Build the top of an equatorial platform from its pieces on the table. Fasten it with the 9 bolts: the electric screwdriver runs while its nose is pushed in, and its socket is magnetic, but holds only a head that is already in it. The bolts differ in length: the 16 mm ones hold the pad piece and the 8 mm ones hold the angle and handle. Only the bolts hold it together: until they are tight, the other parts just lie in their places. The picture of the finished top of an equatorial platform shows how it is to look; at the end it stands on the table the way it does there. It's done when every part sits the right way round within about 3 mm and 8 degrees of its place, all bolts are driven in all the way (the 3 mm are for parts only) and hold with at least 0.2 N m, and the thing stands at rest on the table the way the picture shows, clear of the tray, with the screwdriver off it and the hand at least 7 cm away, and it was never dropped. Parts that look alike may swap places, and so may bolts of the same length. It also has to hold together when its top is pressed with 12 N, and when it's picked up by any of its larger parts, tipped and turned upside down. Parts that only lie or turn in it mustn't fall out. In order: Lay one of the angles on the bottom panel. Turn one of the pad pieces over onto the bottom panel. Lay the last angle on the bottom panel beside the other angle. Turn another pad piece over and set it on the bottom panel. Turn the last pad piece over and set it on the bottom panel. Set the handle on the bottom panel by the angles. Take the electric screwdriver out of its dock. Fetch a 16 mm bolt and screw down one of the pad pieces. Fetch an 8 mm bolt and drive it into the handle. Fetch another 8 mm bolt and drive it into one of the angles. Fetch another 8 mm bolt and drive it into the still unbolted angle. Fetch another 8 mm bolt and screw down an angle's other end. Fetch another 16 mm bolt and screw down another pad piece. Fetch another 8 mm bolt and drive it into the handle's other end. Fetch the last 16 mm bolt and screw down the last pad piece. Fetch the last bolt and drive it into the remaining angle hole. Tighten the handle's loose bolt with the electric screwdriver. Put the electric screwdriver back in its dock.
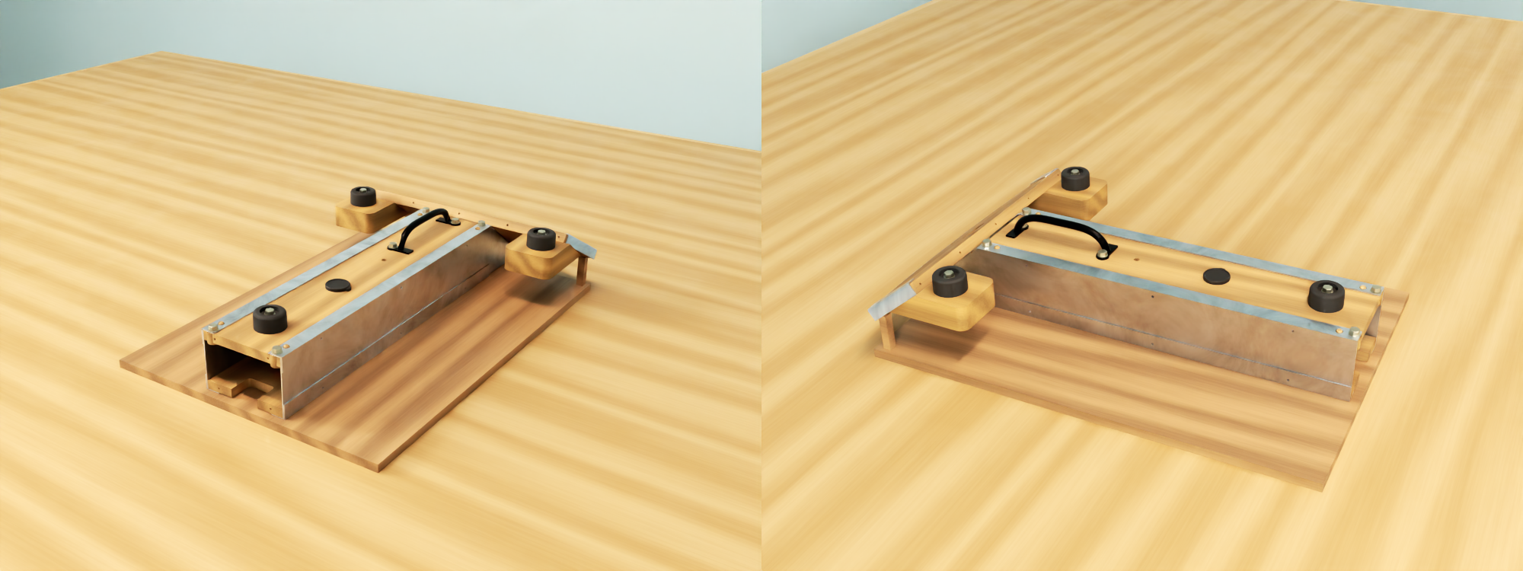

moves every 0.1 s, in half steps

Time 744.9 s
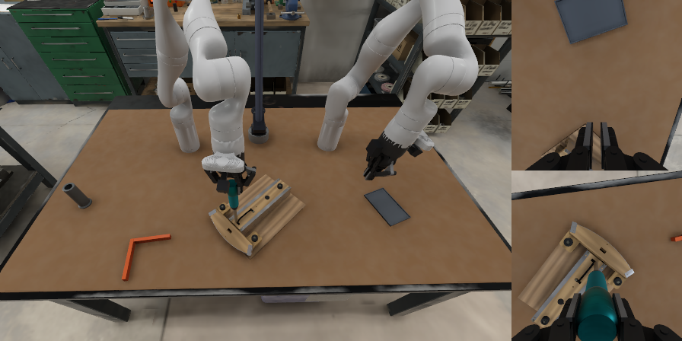C549 R484632347500600497400500508034e454526419 L589634361484599496512498401008e610520433

hold
hold
hold
hold
hold
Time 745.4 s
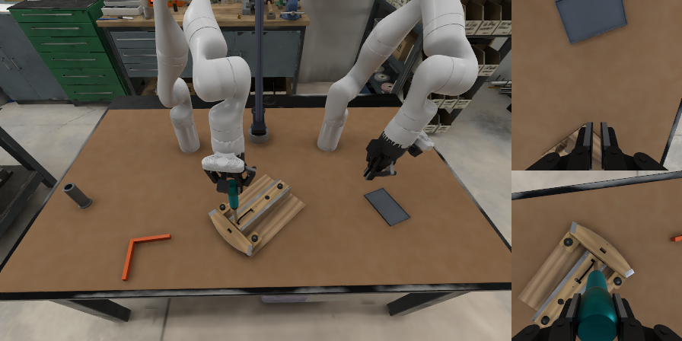C549 R484632347500600497400500508034e454526419 L589634361484599496512498401008e610520433

hold
hold
hold
hold
hold
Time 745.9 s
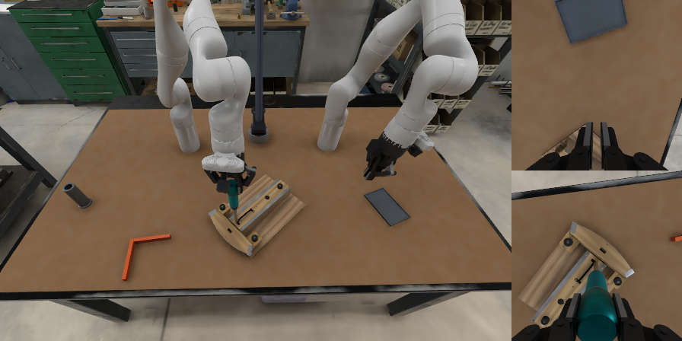C549 R484632347500600497400500508034e454526419 L589634361484599496512498401008e610520433

R500510502
R500502502
R500498510494500500500
R500502520488500500500
R501504532482500500500
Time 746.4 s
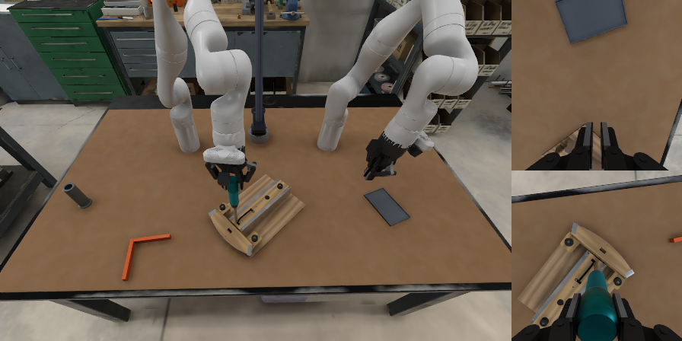C549 R484631350500599490400501508034e452524424 L589634361484599496512498401008e610520433

R499506536480500500500
R499508540478500500500
R499510542478500500500
R497510542480500498500
R497510538484500498500
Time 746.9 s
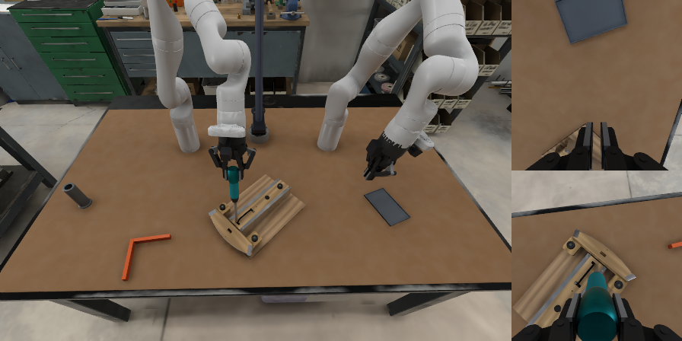C549 R484633360500594465400503508034e443518441 L589634361484599496512498401008e610520433

R498508528492500500500
R500506518498500500500
R498504512
R498500508504500500500
R500496508
